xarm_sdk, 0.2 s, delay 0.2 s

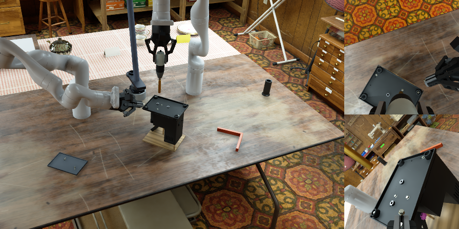R 406 -144 242, -8 92 -39, 70 -22 -67, 2. L 407 -44 455, 29 -11 -95, -34 -94 0, 36. Camera 1738 -632 1211, -73 36 -58, 41 91 5
right.set_servo_cartesian([406.0, -144.0, 242.2, -120.1, -38.9, 25.2])
right.set_gripper_position(17)
left.set_servo_cartesian([407.4, -43.7, 455.1, 179.8, -18.0, -19.6])
left.set_gripper_position(359)

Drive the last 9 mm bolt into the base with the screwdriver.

right.set_servo_cartesian([402.5, -97.8, 250.7, -114.9, -55.3, 26.7])
right.set_gripper_position(0)
left.set_servo_cartesian([407.2, -43.6, 456.2, 179.8, -18.0, -19.6])
left.set_gripper_position(3)
